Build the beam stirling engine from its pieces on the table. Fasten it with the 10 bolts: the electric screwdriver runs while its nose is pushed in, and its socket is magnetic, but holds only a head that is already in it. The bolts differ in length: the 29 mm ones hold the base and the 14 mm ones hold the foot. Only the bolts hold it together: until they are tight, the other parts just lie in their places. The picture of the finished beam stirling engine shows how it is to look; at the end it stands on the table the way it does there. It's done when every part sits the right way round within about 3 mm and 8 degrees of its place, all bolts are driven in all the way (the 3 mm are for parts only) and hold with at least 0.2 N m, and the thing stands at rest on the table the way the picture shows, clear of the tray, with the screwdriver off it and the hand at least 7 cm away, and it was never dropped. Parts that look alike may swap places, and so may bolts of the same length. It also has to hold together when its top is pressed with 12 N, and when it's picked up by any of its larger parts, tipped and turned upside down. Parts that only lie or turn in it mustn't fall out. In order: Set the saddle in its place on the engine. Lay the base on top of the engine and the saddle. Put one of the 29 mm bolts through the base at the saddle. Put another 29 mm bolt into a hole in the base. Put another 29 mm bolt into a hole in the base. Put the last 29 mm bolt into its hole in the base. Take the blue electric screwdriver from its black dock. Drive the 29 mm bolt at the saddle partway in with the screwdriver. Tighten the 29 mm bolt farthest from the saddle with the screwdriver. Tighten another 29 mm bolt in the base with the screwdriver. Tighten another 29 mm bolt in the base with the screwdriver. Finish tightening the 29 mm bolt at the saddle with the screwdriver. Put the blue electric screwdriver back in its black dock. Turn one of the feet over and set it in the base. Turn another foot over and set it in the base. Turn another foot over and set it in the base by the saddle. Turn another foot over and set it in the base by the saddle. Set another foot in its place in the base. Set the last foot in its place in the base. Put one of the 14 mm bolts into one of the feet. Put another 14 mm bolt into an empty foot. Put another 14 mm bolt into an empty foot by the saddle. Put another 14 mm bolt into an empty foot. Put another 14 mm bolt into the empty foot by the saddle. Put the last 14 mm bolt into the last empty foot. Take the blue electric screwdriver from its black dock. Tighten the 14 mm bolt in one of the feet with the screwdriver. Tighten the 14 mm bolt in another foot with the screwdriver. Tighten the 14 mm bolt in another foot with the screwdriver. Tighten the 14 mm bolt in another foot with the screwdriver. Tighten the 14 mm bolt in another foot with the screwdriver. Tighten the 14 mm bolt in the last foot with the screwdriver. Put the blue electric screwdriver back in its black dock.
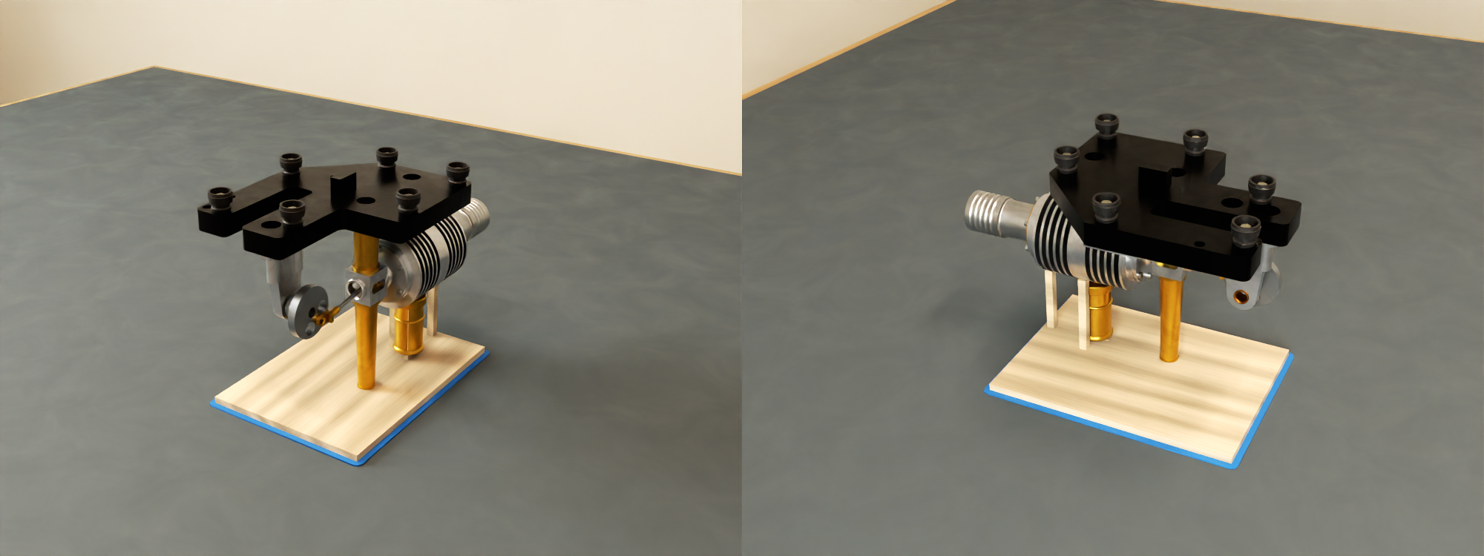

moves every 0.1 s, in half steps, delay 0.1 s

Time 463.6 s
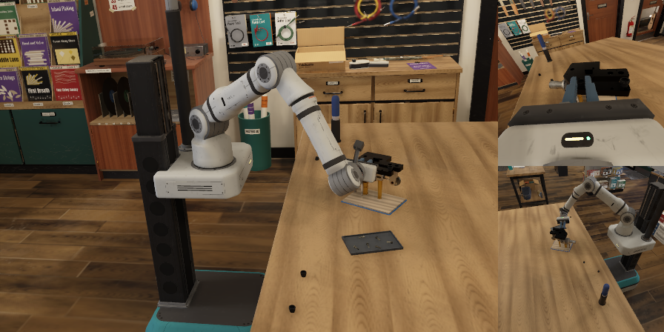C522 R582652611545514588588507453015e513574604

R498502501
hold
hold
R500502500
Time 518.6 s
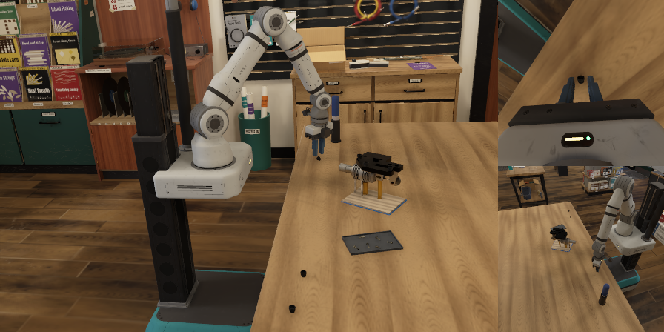C522 R556687720495600507580500560025e514550694

hold
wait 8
R500504500
R500512500
R502518499
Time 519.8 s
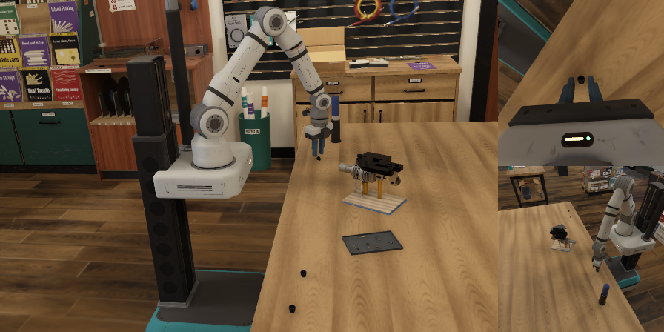C522 R556688720495600507580500560025e514550695

R502518499
R502514499
R499512498
hold
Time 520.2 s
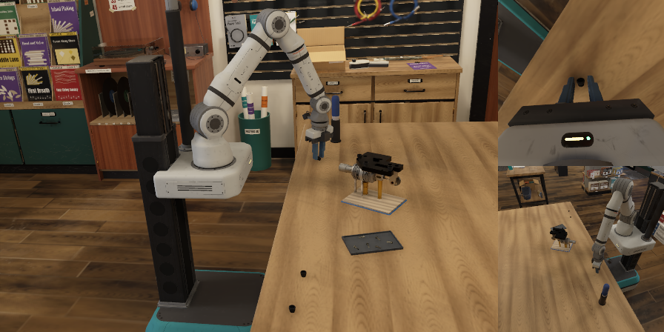C522 R556691720495600507580500560025e516552695

hold
R498500501499500498476
hold
hold
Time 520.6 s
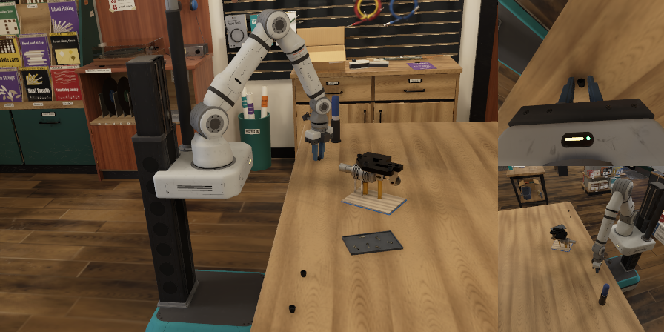C522 R556692720495600507580499560025e517552696

hold
hold
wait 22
R500496500
R500484500
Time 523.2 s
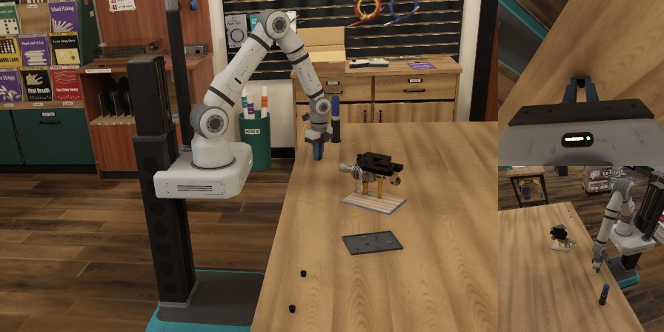C522 R556692720495600507580499560015e517552696

R502470499501496502500
R502460492506486506500
R506450481513474511500
R509440466517458518500
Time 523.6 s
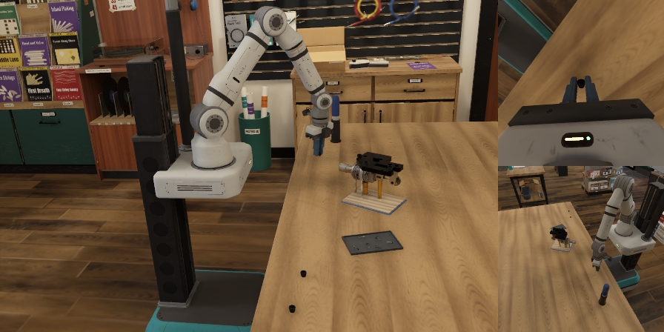C522 R556685719492599509576500565015e514550694

R513434457520446525500
R514436450520440530500
R517440443518438534500
R517444434513438534500
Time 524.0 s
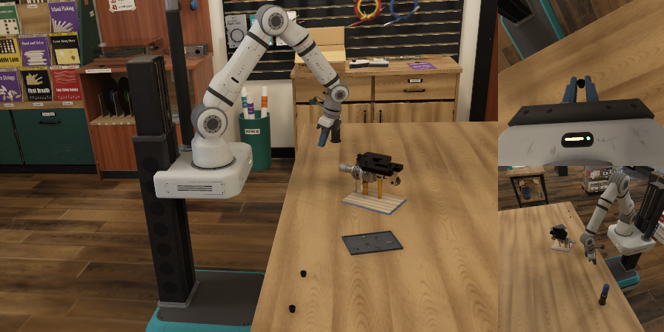C522 R558672710470594516546500589015e515548685

R521450428508438536500
R519454422504438537500
R522458418500436538500
R524462417497436538500
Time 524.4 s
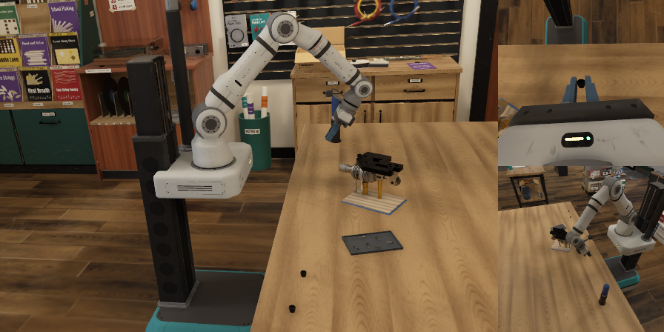C522 R562661695444583502504500600015e523554680

R527466415492438536500
R530470412487438534500
R531472409484436534500
R535478409478436532500
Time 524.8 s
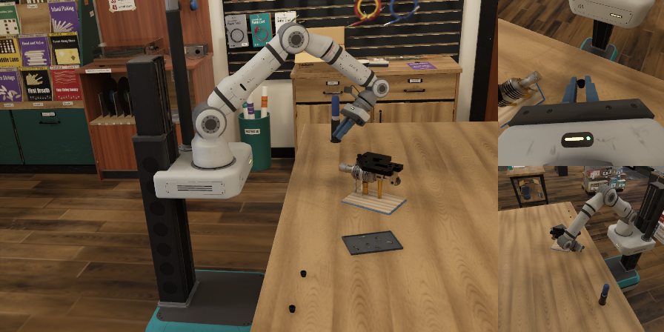C522 R568654677431566470461500592015e532563681

R539482407475436529500
R541484406474436528500
R542484405472436524500
R544484409467436520500
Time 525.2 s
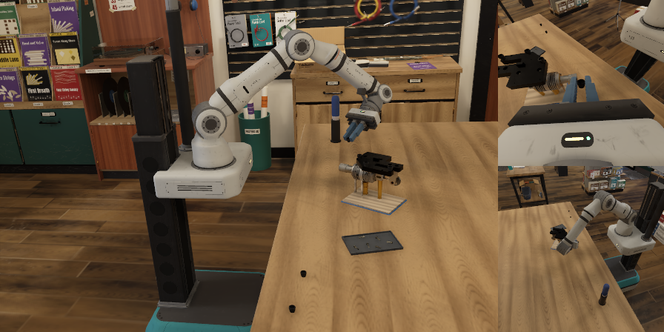C522 R576650657441545433425501567015e537570683

R548486416468438517500
R546490428471442513500
R539496441475452509500
R528506458481466503500
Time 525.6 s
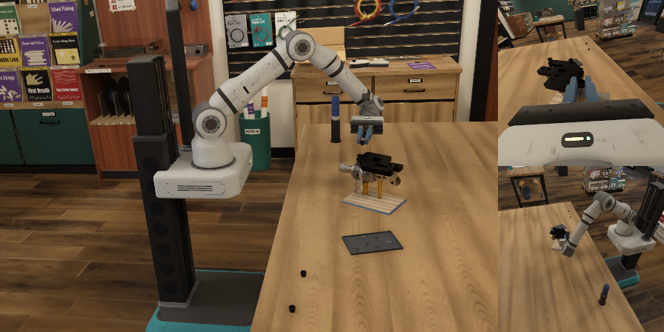C522 R585647641470523407405501532015e537571683

R518516474489478501500
R508520489
R501518497
hold
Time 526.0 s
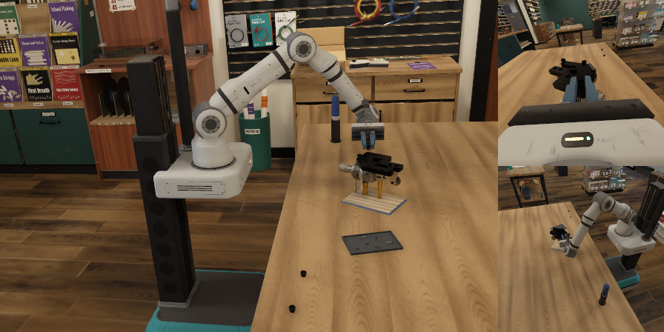C522 R588650636482516403402502519015e538572682

hold
hold
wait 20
R498502501
R498504501
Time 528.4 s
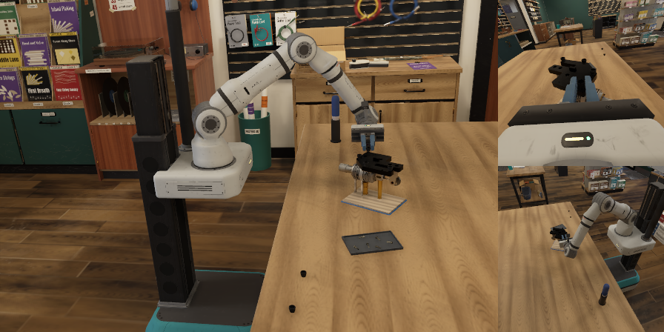C522 R588651636482516403402502519015e539572682

R500504500
R500504500
R500504500
hold
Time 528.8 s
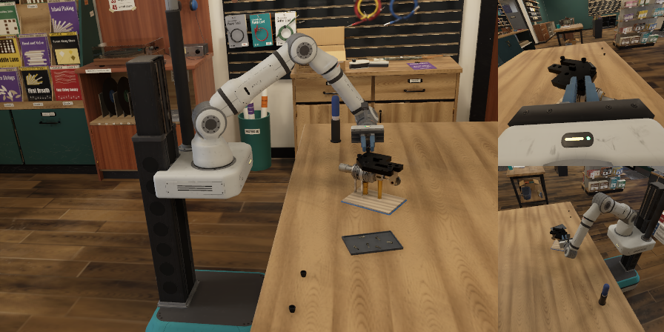C522 R588652636482516403402502519015e539573683

R501504502
hold
R498504501
R498504501
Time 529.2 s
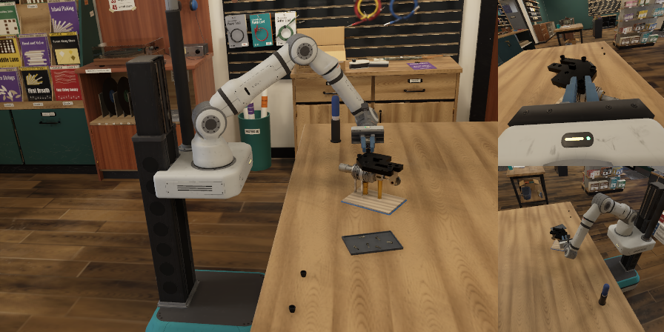C522 R588653637482516403402502519015e539574683

hold
R500504500
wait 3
R500504500500500500515
R500504500500500500509
hold
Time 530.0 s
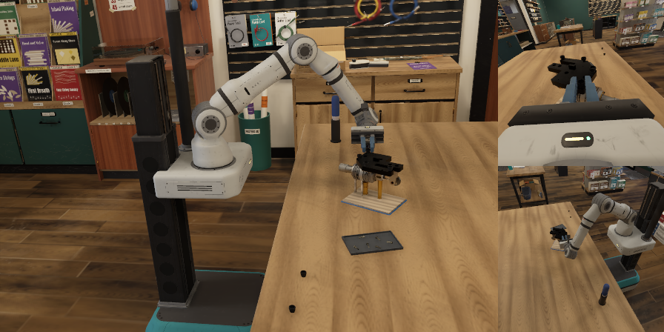C522 R588653637482515403402502519015e539574683

hold
hold
hold
hold
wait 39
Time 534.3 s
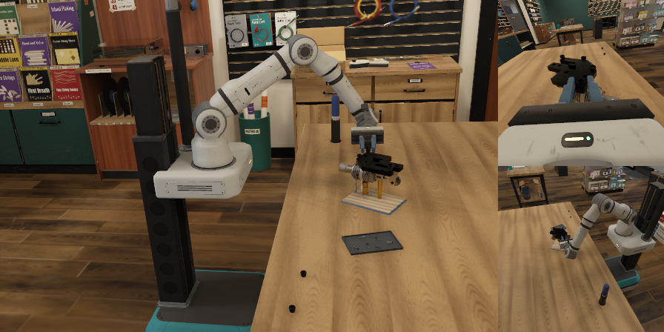C522 R588653637482515403402502519024e539574683

hold
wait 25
R500488500
R499476498
R500466482504502498500
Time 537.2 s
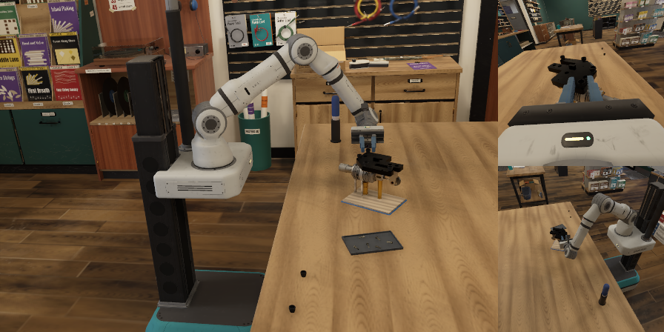C522 R588652637482515403402502519024e539574683

R502466461510504497504
R504472427516506496500
R506478404520508496500
R502486393522510495497
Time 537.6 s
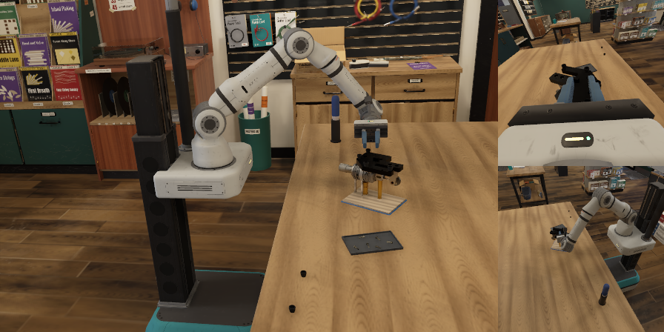C522 R589646626479523405403502522028e536568677

R496490391524510494500
R486494392524508494500
R480498390524508494500
R477504392523508492500
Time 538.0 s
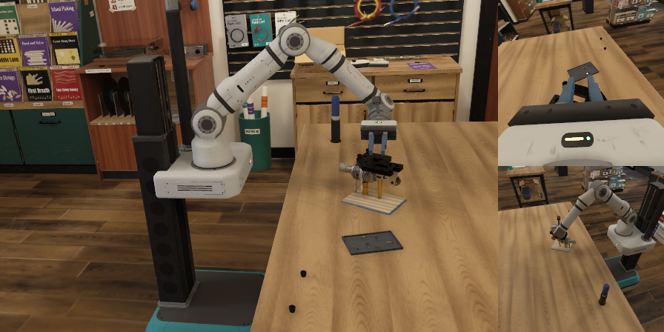C522 R587644604474540412404502529025e532562663

R477508392523508492500
R474508392523508492500
R471508391523510492500
R469508394522510490500
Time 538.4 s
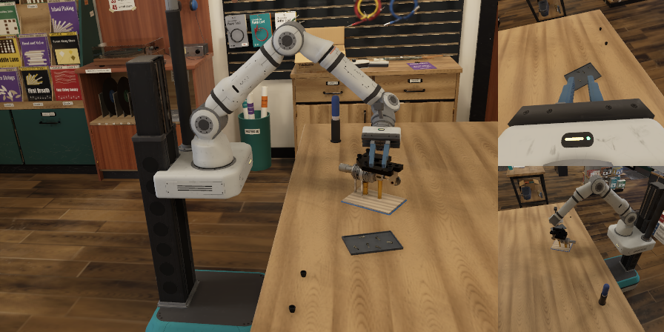C522 R582646581471555422406501535025e528559649

R466510398522508490500
R459510402522508490500
R455512402522510490500
R453514403521510489500
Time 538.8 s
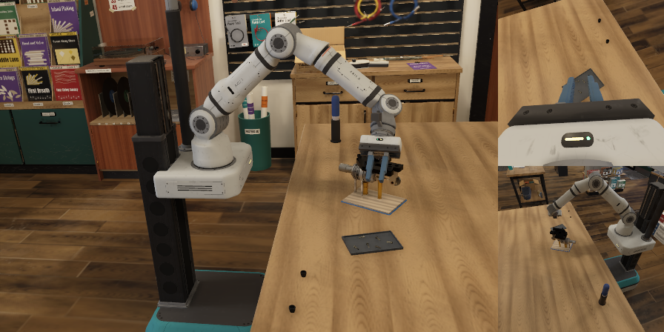C522 R575648560470569434409501542025e523559636

R448518403521508489500
R443520406521508489500
R440522408521510489500
R438526413521510489500
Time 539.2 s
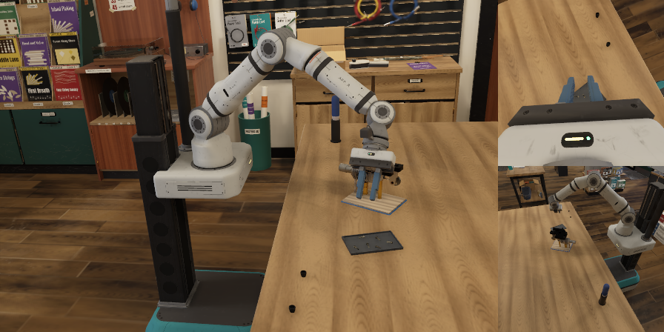C522 R564652540472580447412501548025e516560623

R437530416520508487500
R435526417520508487500
R433522416518510488500
R433522418518510488500
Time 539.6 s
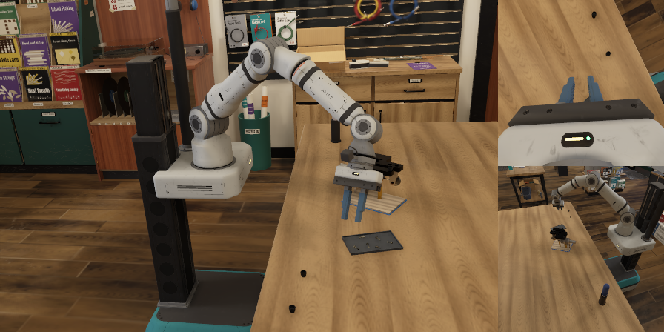C522 R551658522476589462416501554025e510565609

R437524420520508487500
R435530424519508485500
R429538427519510485500
R427544430519510485500
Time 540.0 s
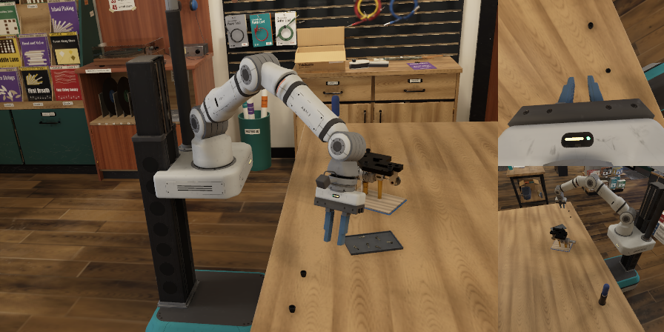C522 R537664506483596476419501559025e502573596

R429550434519508485500
R430554440518508486500
R431556446517508484500
R435550455515508485500
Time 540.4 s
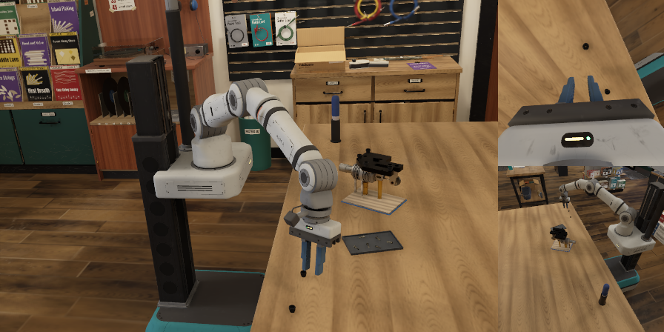C522 R522674493492599490423500564025e493588583

R443544460512508489500
R459536470510506493500
R474534480506504494500
R488528490
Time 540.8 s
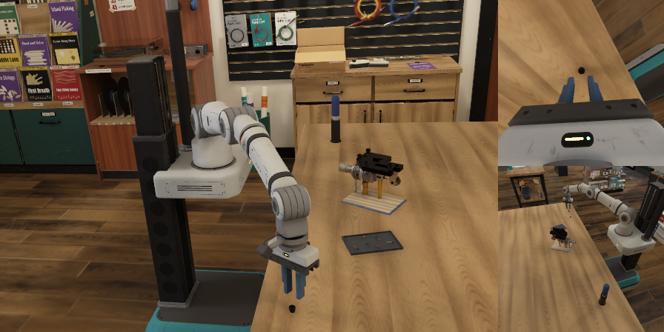C522 R512683486499600499427500568025e486604574

R495524496
hold
R500506500
hold
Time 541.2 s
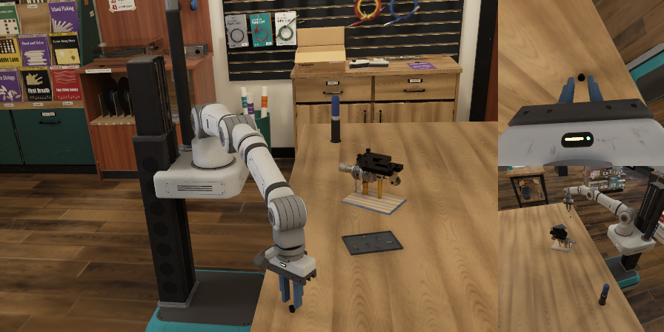C522 R511687485500600500427500568025e485610572

hold
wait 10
R500502500
R500508500
R500516500
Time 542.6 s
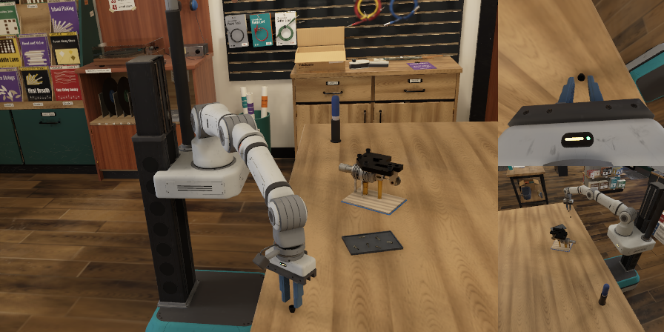C522 R511687485500600499427500568025e485610572

R498520501
R498520501
R498516501
R500512500
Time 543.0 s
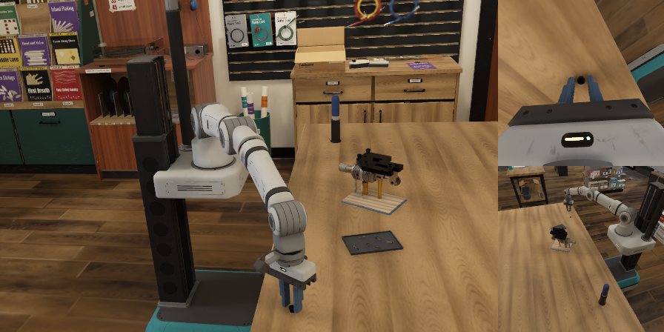C522 R511691485500600499427500568025e485611572

R500506500
hold
hold
R500500500500500500475
hold
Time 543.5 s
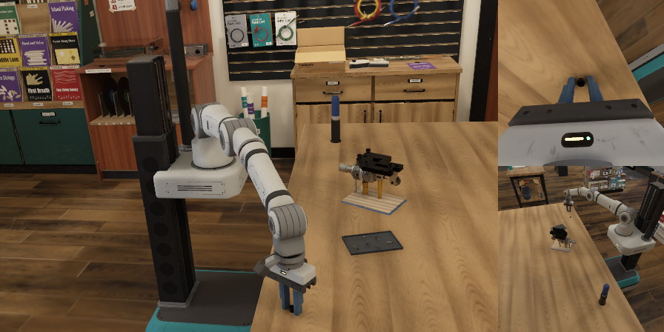C522 R511692485500600499427500568025e485612572

hold
hold
hold
hold
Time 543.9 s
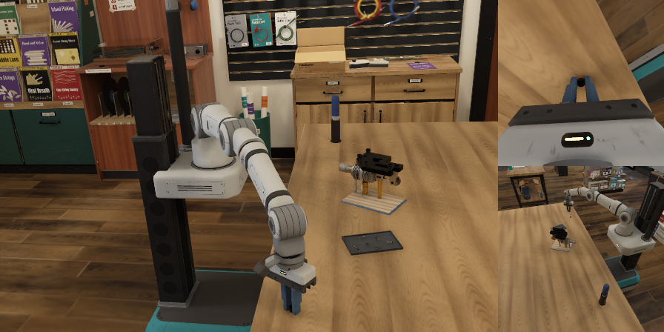C522 R511692485500600500427500568015e485612572

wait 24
R500498500
R500488500
R503476501
R515462510
R534452521
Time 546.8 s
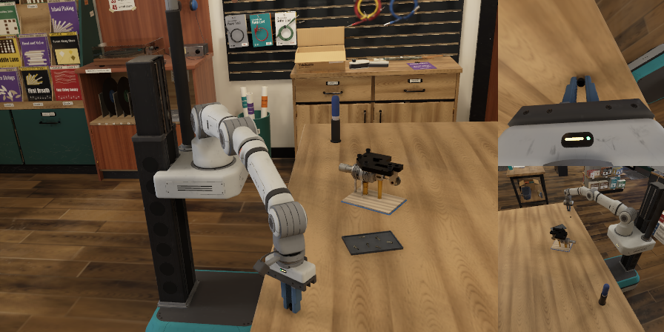C522 R511690485500600499427500568015e485611572

R555442534
R570440547
R577442552
R579446555
